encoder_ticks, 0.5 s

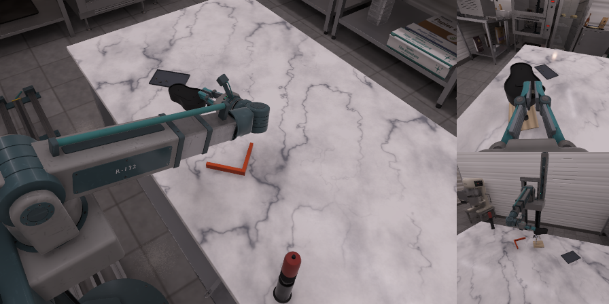R joints -2 74 66 66 75 -93 64, 583 236 202, -15 96 -23, 97 19 14, 6. Torso joints 691. Base. Camera 136 -548 972, 37 54 -76, 82 -57 0
2028,2885,66,66,2901,990,2778,6,691,0,0,2048

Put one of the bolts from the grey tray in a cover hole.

2028,2878,67,67,2901,991,2771,21,691,0,0,2048
